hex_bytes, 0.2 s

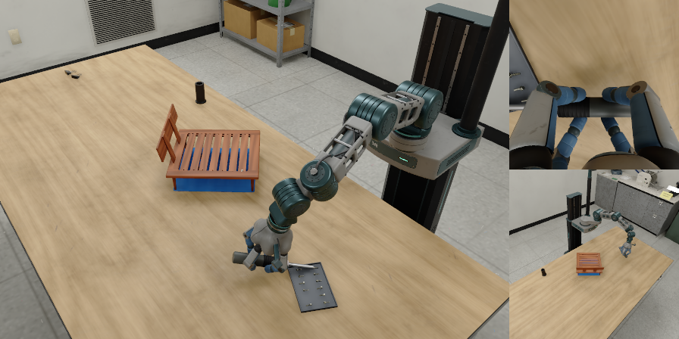R 16 936 829, -26 96 15, -70 -29 66, 41, tips 0 -31 156, 30 0 157, 0 30 157, -30 0 156. Base. Camera 1746, 0 61 79, 100 0 0

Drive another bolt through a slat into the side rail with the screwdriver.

7D97E17F5800800800D54800800800800800800800800800800800800800800800
